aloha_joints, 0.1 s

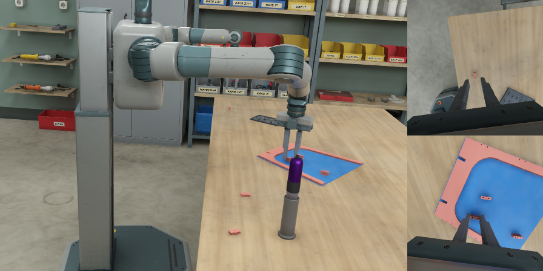R joints 98 29 -118 98 -86 65 11, 614 -149 25, 0 0 -100, 83 -55 0, 28. L joints 74 79 -71 98 -93 93 -79, 516 579 121, 0 0 -100, 99 -14 0, 34. Torso joints 628. Base. Camera 55 -1655 632, 14 93 -33, 99 -13 6
[1.295, 1.381, -1.243, 1.715, -1.615, 1.631, -1.379, 0.27, 1.712, 0.502, -2.055, 1.714, -1.506, 1.137, 0.186, 0.22, 0.628, 0.000, 0.000, 0.000]

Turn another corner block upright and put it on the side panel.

[1.295, 1.381, -1.243, 1.715, -1.615, 1.631, -1.379, 0.27, 1.709, 0.505, -2.055, 1.714, -1.510, 1.133, 0.185, 0.00, 0.628, 0.000, 0.000, 0.000]
